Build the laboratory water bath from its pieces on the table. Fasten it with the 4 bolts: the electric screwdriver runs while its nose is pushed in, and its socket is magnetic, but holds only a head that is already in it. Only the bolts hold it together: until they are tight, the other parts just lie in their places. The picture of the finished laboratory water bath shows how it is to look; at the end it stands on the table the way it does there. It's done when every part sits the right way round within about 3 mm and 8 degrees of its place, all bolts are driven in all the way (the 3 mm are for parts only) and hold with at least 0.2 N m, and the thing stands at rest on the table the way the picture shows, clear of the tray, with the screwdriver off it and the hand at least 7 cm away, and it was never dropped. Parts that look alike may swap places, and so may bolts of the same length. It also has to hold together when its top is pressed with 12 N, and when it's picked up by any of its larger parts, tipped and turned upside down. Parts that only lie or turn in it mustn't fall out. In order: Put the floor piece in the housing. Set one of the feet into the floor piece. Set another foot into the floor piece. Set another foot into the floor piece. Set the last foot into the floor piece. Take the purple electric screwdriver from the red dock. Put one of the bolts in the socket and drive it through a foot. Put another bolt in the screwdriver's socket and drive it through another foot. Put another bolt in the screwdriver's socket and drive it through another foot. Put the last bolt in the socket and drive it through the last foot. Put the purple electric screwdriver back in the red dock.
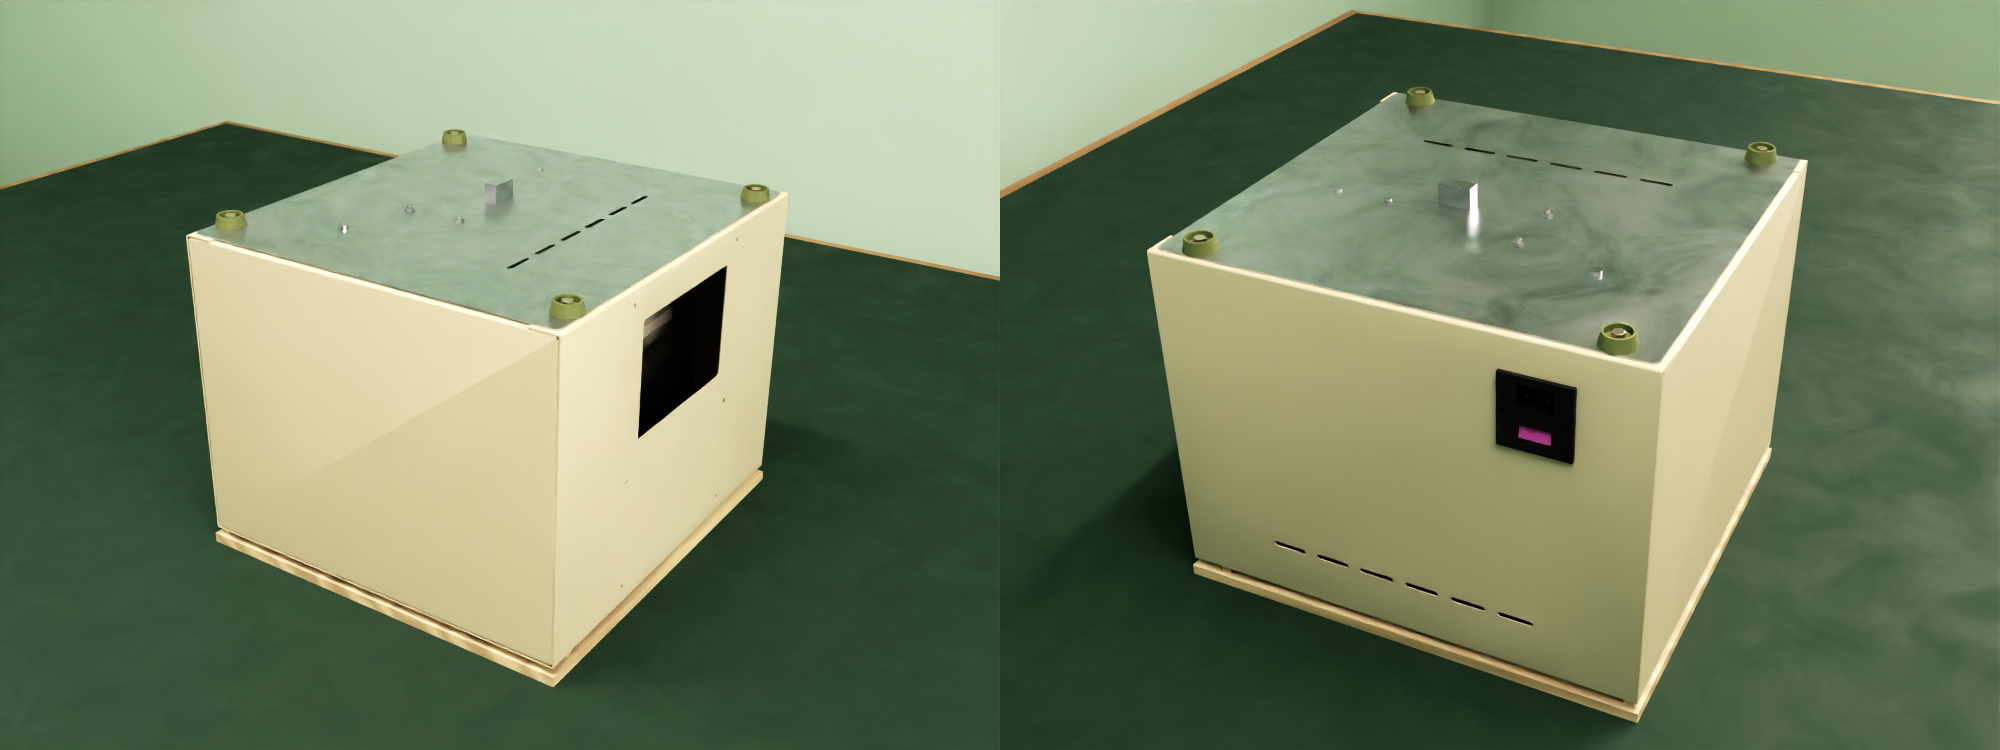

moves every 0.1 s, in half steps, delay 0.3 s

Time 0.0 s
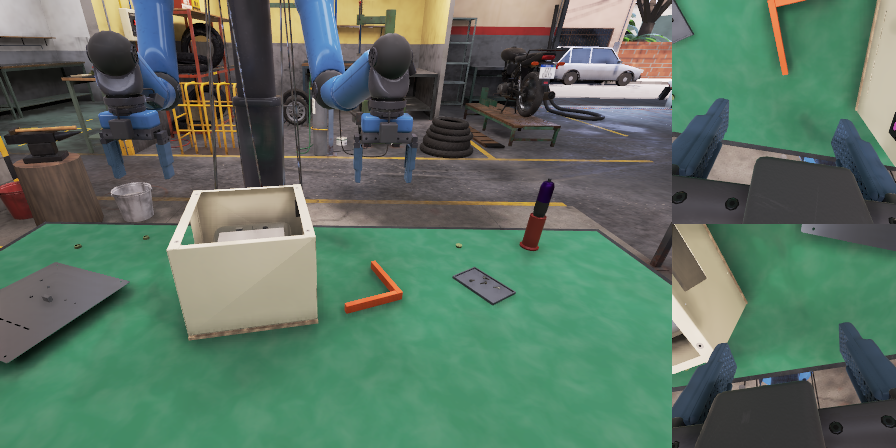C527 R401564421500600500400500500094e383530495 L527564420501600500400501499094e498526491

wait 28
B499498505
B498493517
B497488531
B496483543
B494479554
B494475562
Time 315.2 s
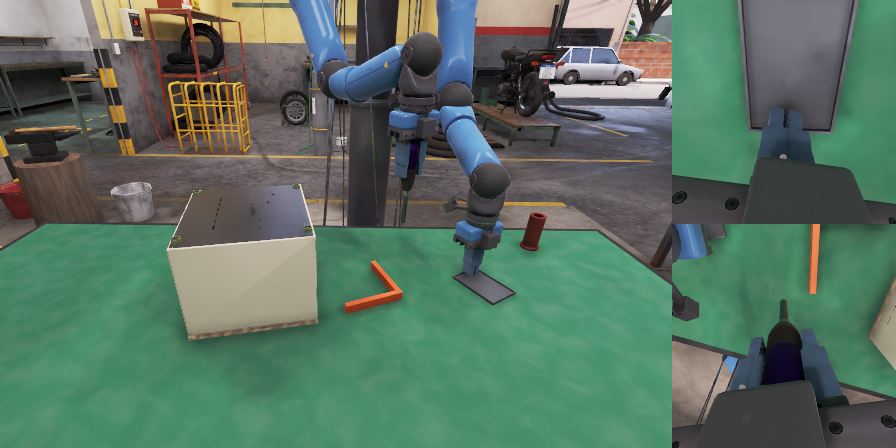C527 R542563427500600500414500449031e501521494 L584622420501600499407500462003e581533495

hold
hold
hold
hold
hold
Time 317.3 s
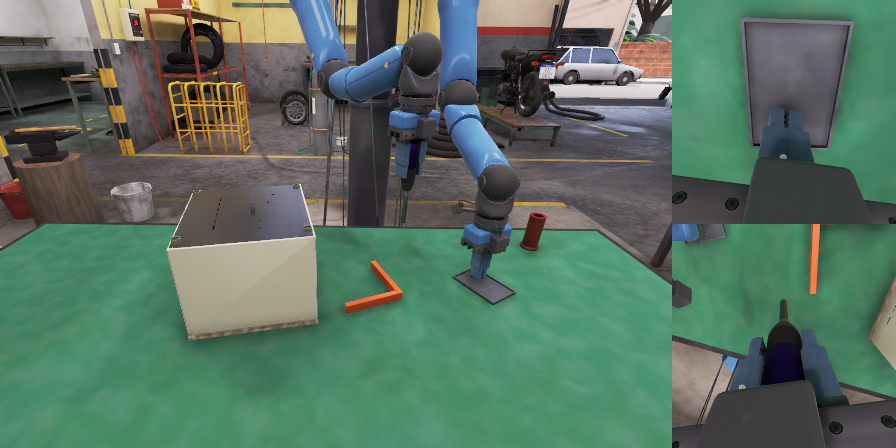C527 R542563427500600500414500449031e501521494 L587621416501600499407500462003e583531489

L500500500500500500511
hold
hold
hold
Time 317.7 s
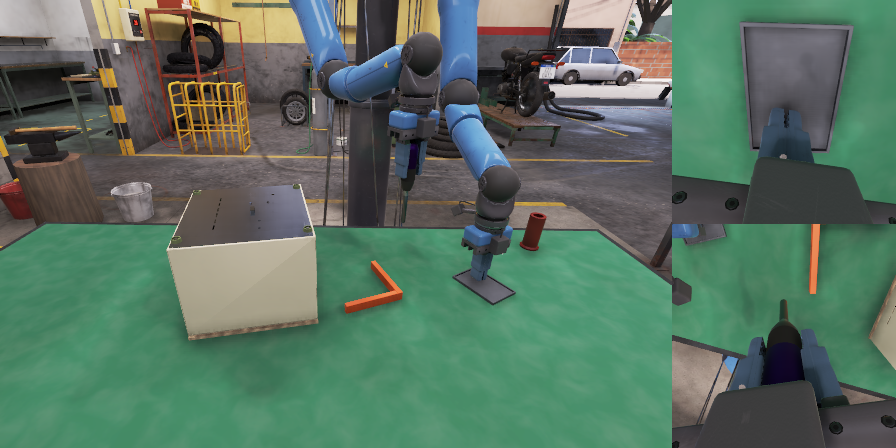C527 R542563427500600500414500449031e501521494 L587622415501600499407500462003e583531489

hold
hold
hold
hold
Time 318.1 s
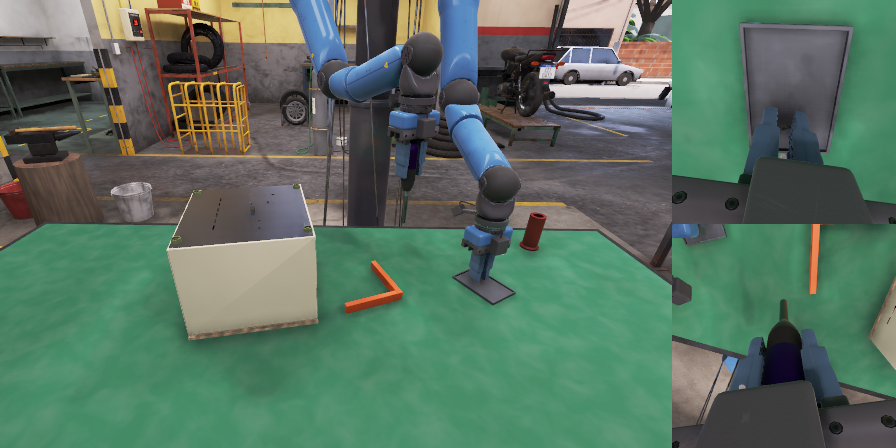C527 R542563427500600500414500449031e501521494 L587622415501600499407500462014e583531489

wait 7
L499496502500502500500
L499490502500506500505
L499484502499520502500
L497480501498540504500
L496480503497560505500
L495482502496576507497
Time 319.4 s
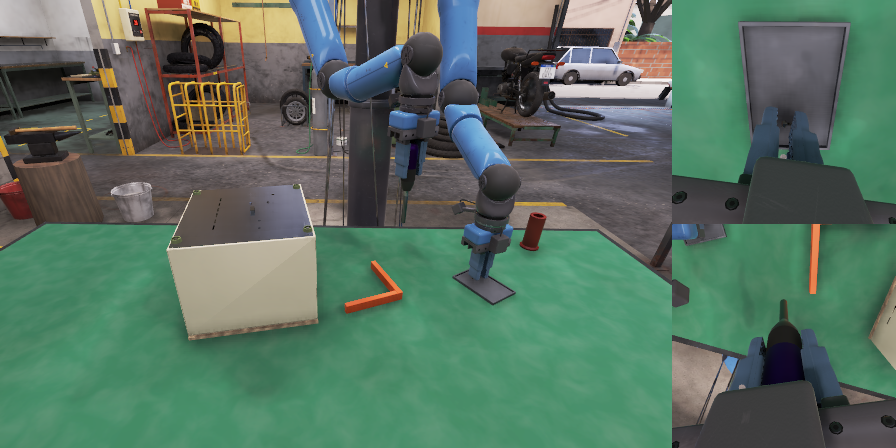C527 R542563427500600500414500449031e501521494 L587620415501600499406500466014e583531489

L493484501495586506500
L493484501491592504500
L493486501490592506500
L492486503490592506500
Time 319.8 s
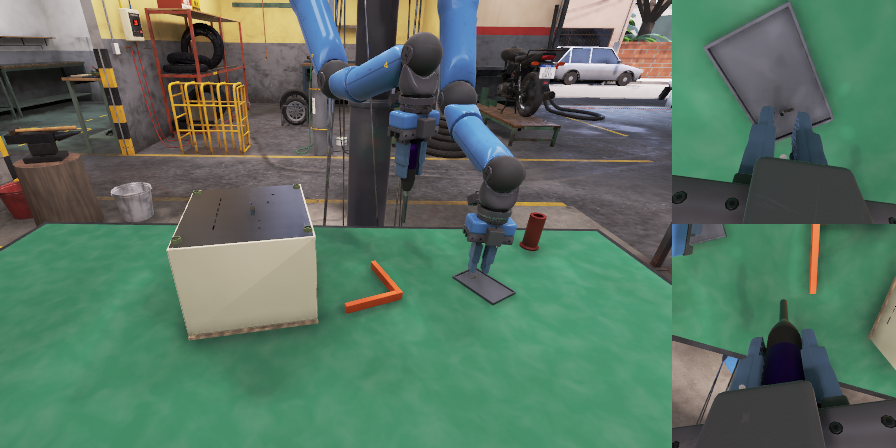C527 R542563427500600500414500449031e501521494 L586616416496600498401496515019e583532492

L493486501488586505500
L495488502487576503500
L496490500490558502500
L497494501495536502500
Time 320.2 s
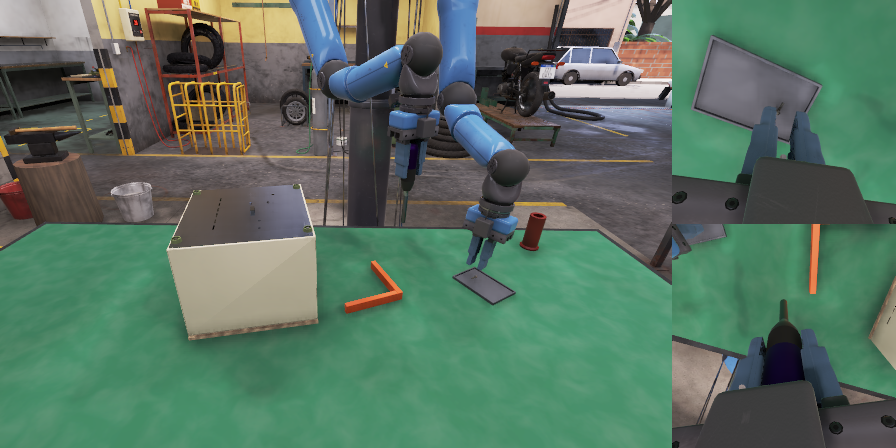C527 R542563427500600500414500449031e501521494 L584613416489599496435496576016e583533494

L500496500497518501500
hold
hold
hold
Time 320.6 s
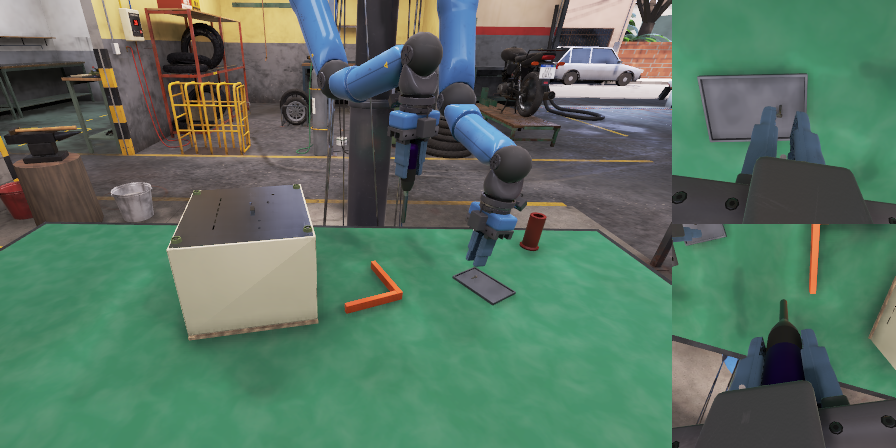C527 R542563427500600500414500449031e501521494 L584611416486599495468501595016e584533496

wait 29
L500498500500500500496
L498504499
L498512499
L496522498500500500506
L496530498
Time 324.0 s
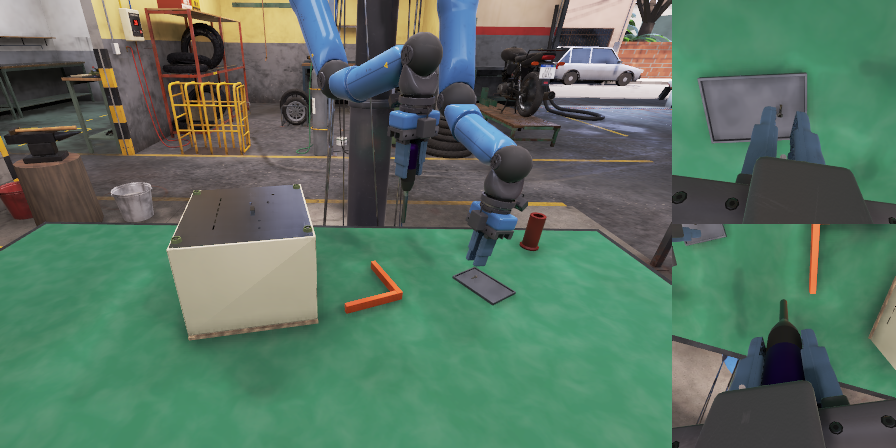C527 R542563427500600500414500449031e501521494 L584612416486599495469501595016e584533496

L496530498
L496530498
L496524498
L496514498
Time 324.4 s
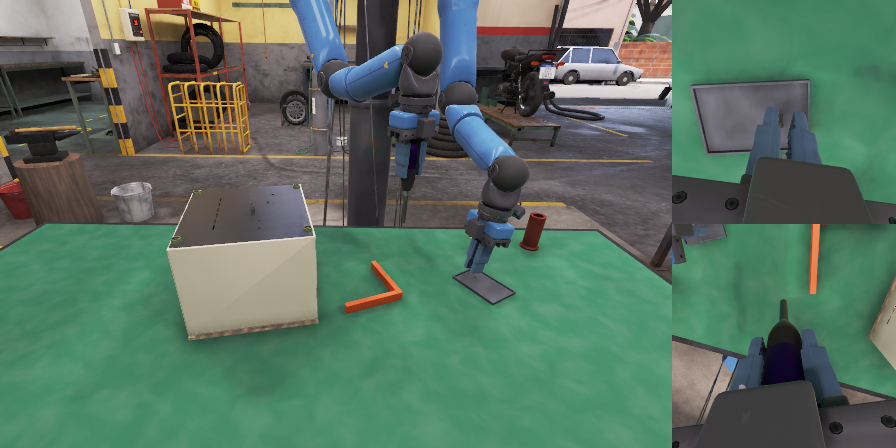C527 R542563427500600500414500449031e501521494 L583617415486599495469500595012e584533494

L498508499
L499506502
hold
L499500502500500500495
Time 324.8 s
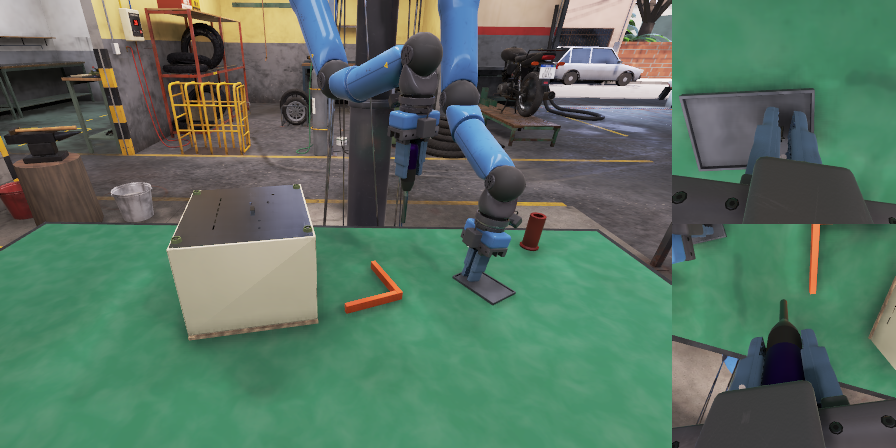C527 R542563427500600500414500449031e501521494 L582622415486599495469501595012e584532491

hold
hold
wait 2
L500500500500500500497
hold
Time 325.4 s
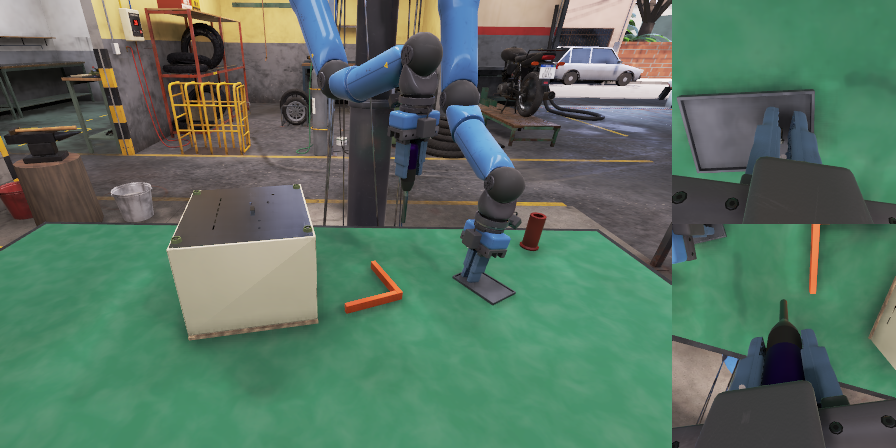C527 R542563427500600500414500449031e501521494 L582622415486599495469501595009e584531490

hold
hold
L500500500
hold
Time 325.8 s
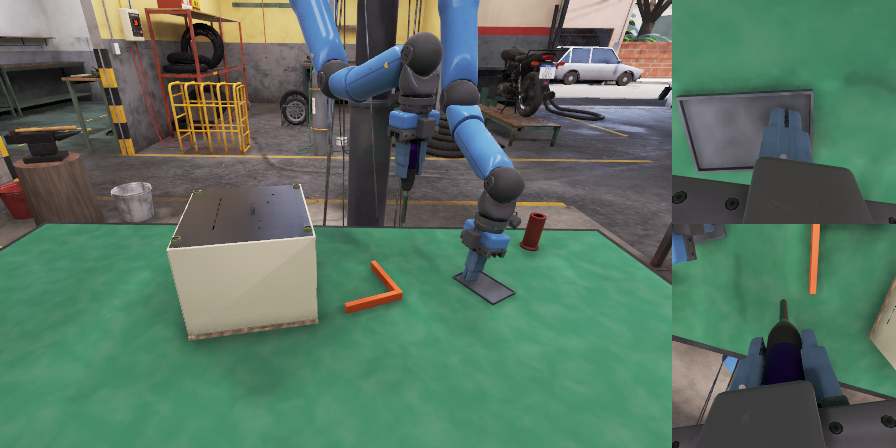C527 R542563427500600500414500449031e501521494 L582622415486599495469500595002e584531490

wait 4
L500496500499500502509
L500488500
L498478504500494504500
L494468508503484511500
L485466512509470522500
L476470517514454534509
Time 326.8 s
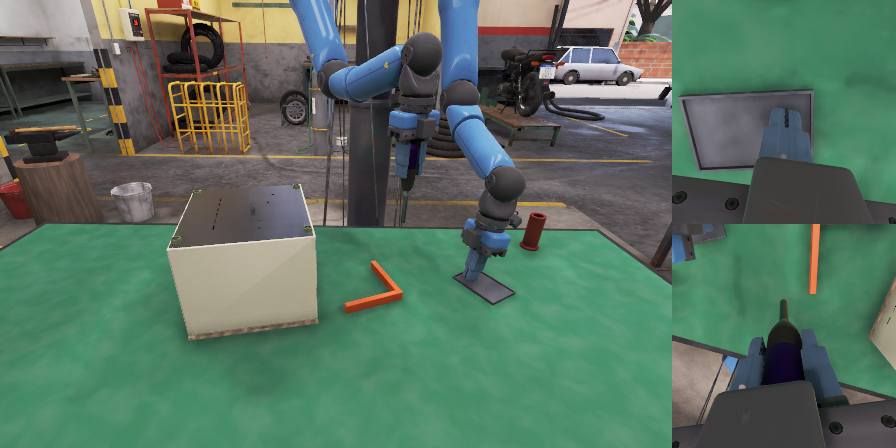C527 R542563427500600500414500449031e501521494 L582621415485599495469500595002e584532491

L468476519521444542500
L465480520526438547500
L462482521528438546500
L462482521533438546509
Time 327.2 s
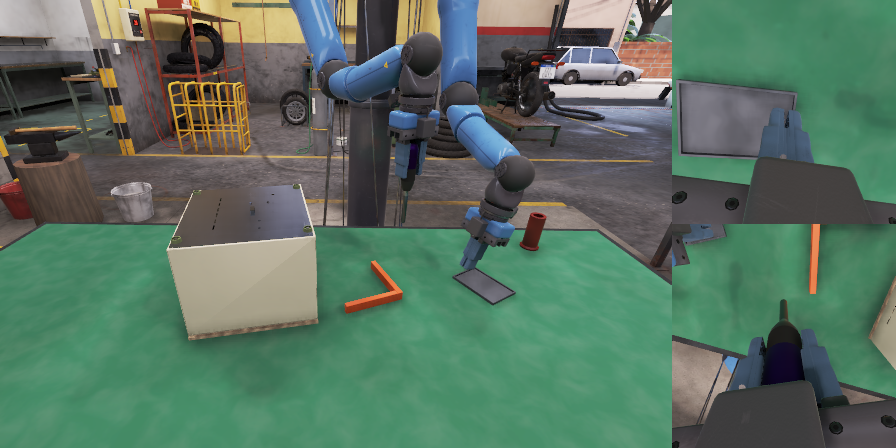C527 R542563427500600500414500449031e501521494 L579615417471596496449488585002e585533495

L463482519537440546500
L464484518539440547500
L464484518541442548500
L465484516545444548500
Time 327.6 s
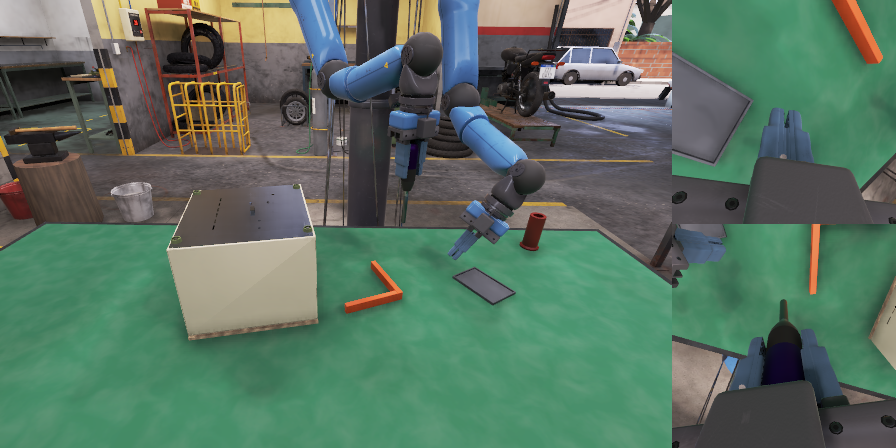C527 R542563427500600500414500449031e501521494 L571611422442581494427451547002e587534498

L465486516547446549500
L468486515549448550500
L468486515551450550500
L469486513551452550500
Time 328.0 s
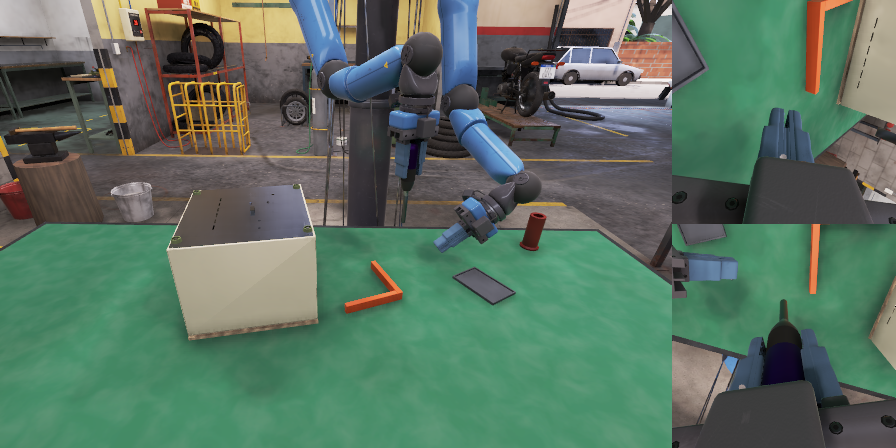C527 R542563427500600500414500449031e501521494 L562607426419556483446417487003e588535503

L470486514552454551500
L472486511553456554500
L471488508554458557500
L472488506553460559500
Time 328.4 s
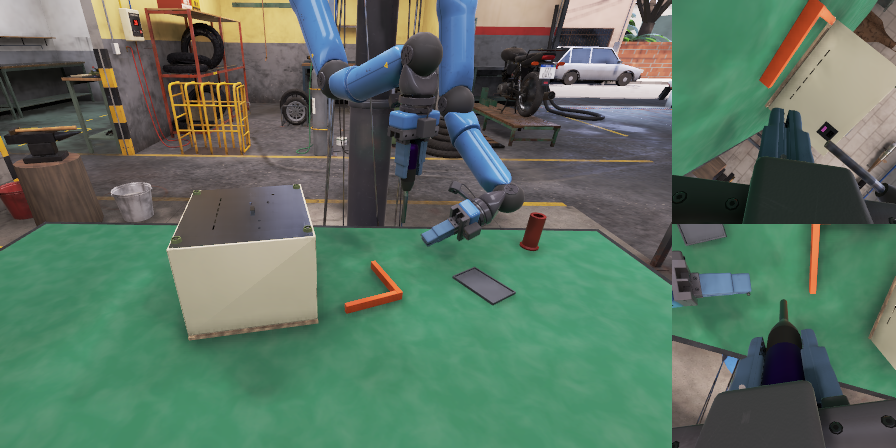C527 R542563427500600500414500449031e501521494 L555605429411535470486417445003e587536507

L473488504549462558500
L474490502545466557500
L475494496539472547500
L472496488527480534500
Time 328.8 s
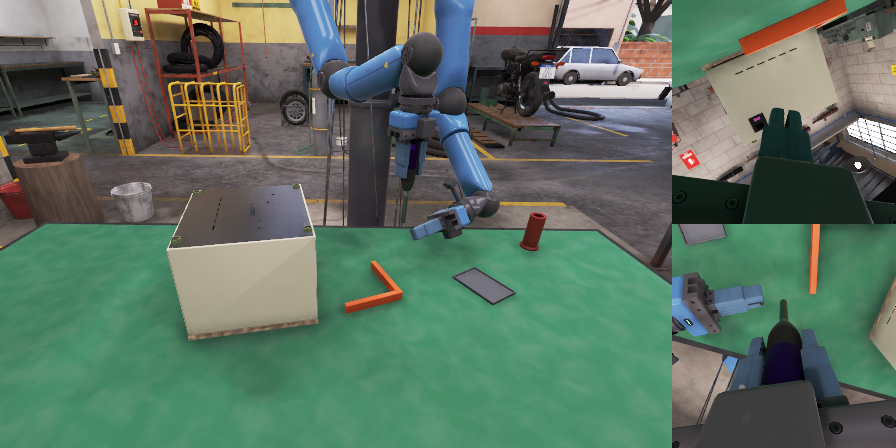C527 R542563427500600500414500449031e501521494 L548601431415511448544458420003e583538516

L476498486516488522500
L484498487
L490498493
L495498497
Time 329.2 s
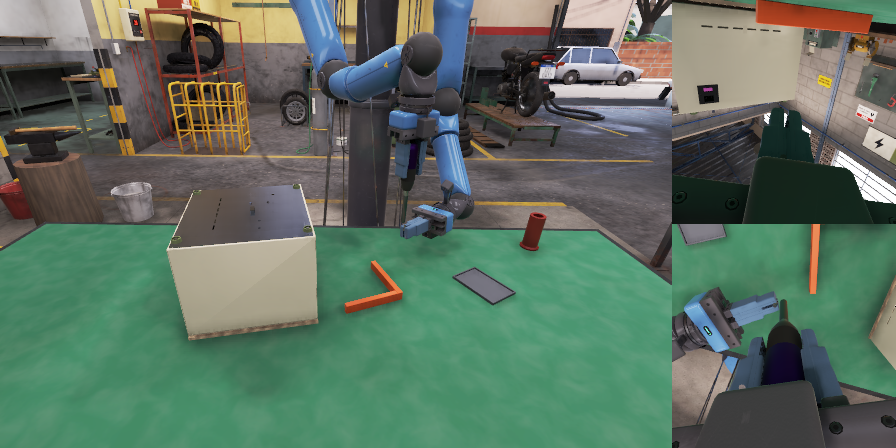C527 R542563427500600500414500449031e501521494 L543600430424501435565495424003e581538519

hold
hold
hold
hold
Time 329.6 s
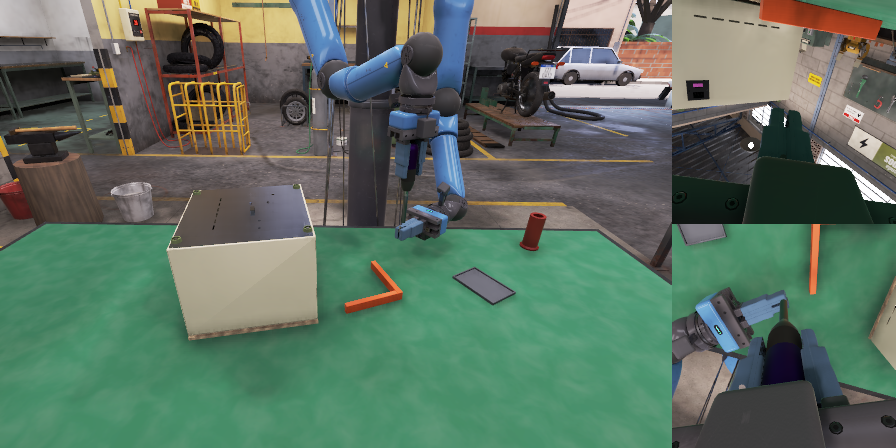C527 R542563427500600500414500449031e501521494 L540600428425500433567499425003e581538517

hold
hold
hold
hold
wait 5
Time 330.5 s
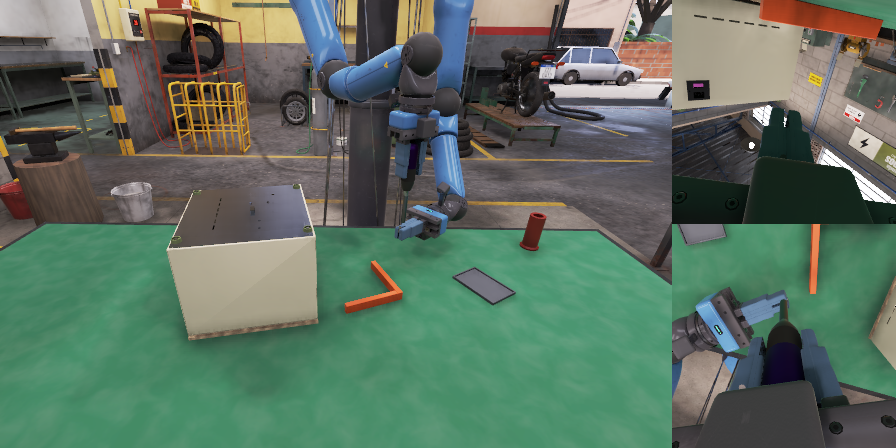C527 R542563427500600500414500449031e501521494 L540600428425500433567499425003e581538517

R499500502
R498504508
R496508512
R498508508
R498508504
R498508504
R499508502
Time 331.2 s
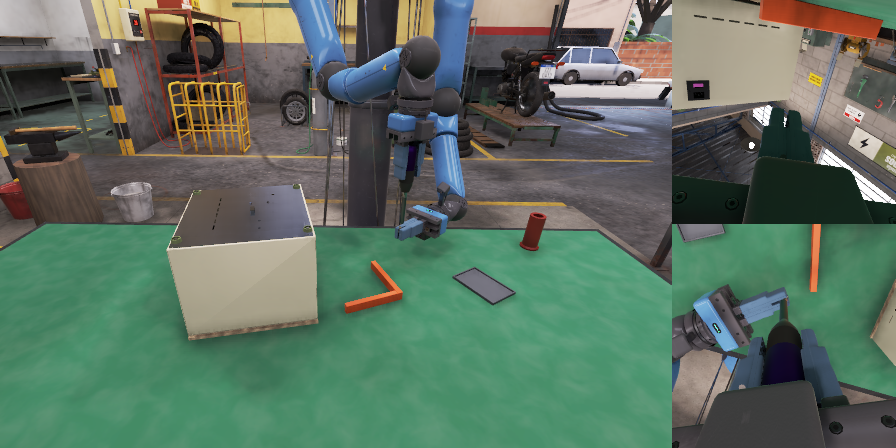C527 R541564429500600500414500449031e501522495 L540600428425500433567499425003e581538517

R498508499
R496508498
R494510499 L500496500500500500509
R494508499
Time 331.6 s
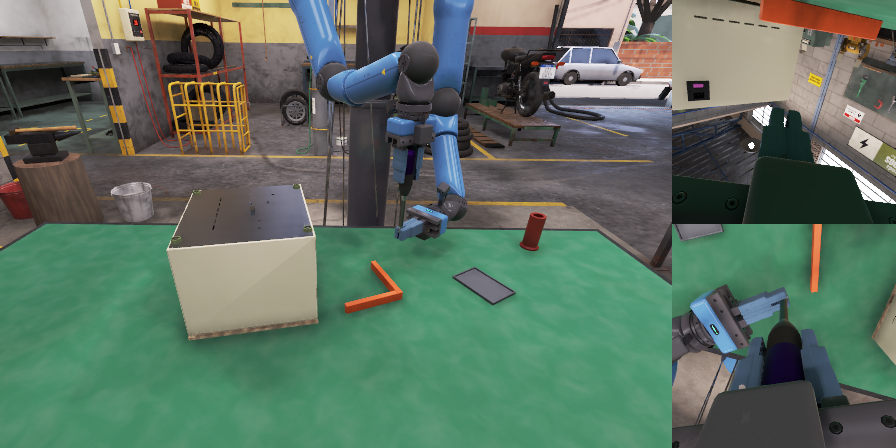C527 R541567429500600500414500449031e500522496 L540600428425500433567499425003e581538518

hold
R497502501
R500496500
R500490500
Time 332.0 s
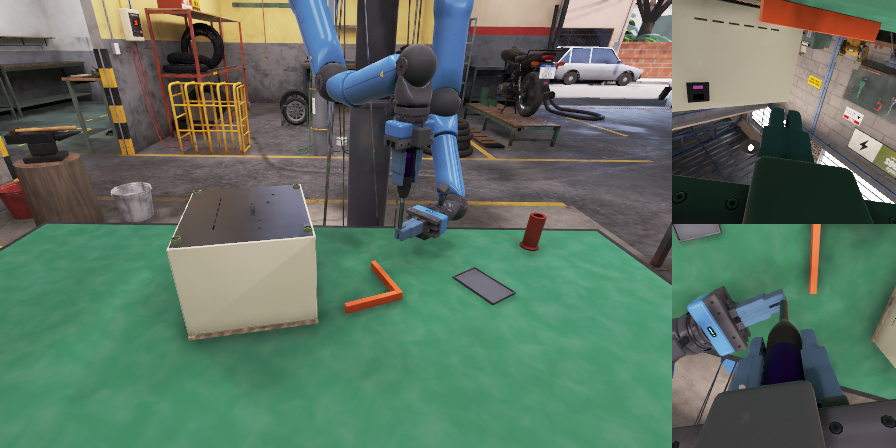C527 R540568428501600500414501449031e500523496 L540600428425501433567499425003e581538518

hold
R498498499
R498502499
R500506500
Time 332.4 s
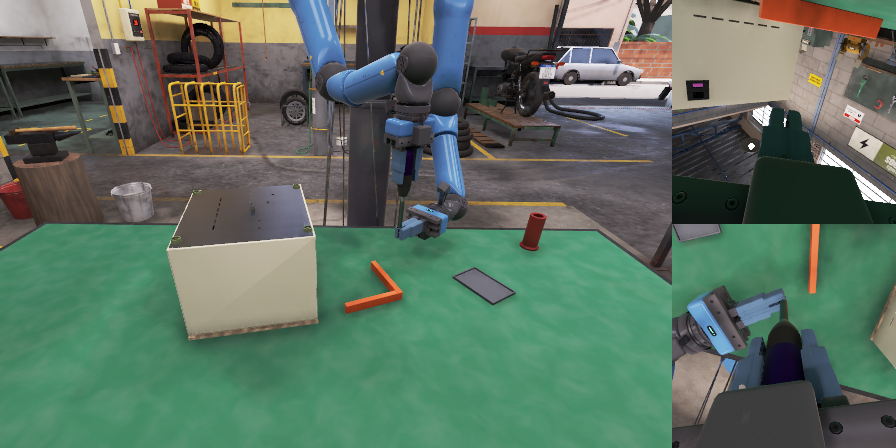C527 R540567428500600500414500449031e500522496 L540600427425500433567499425003e581538518

R499508502
R499510502
R499510502
R499508502
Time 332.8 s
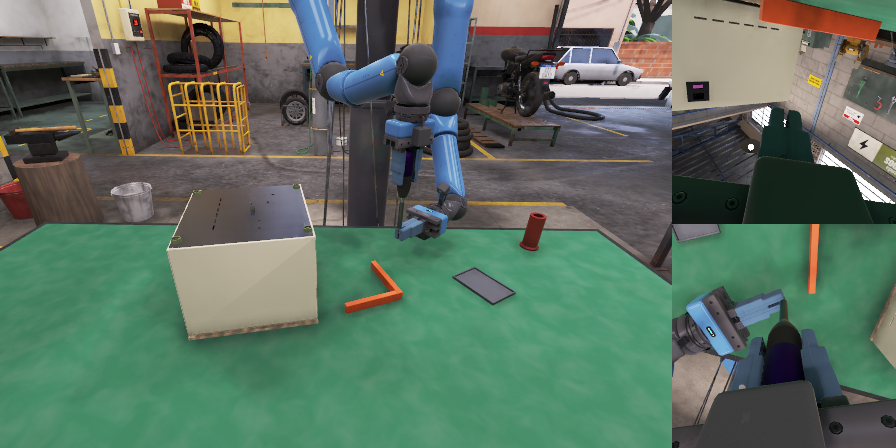C527 R540567428500600501414500449031e500522496 L540600428426501433567499426003e581538518

R501508503
hold
R498504504
hold
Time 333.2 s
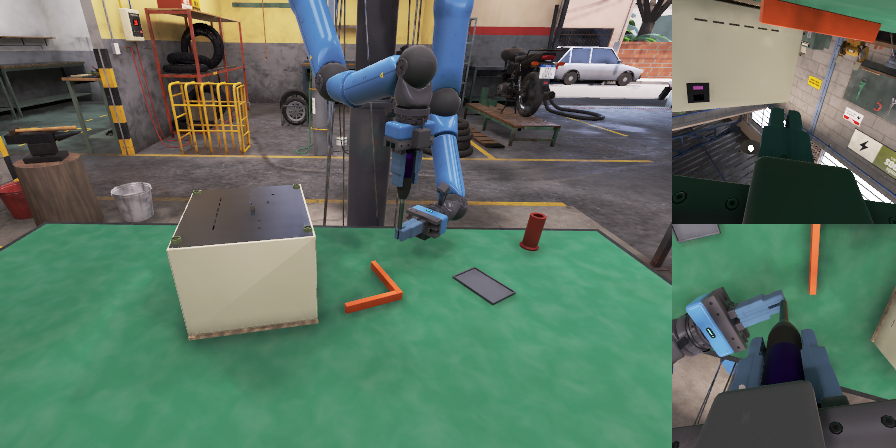C527 R540568428501600500414501449031e500523496 L540600428425501433567499425003e581538518

R496506500
hold
R500506500
R504506502
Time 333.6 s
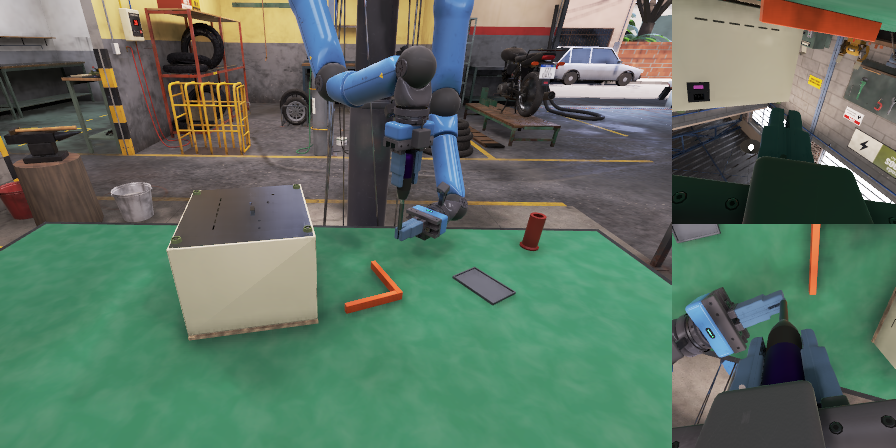C527 R540568428500600500414500449031e500523496 L540600428425501433567499425003e581538518

R502504505
R500498500 L500500500500500500500
hold
hold
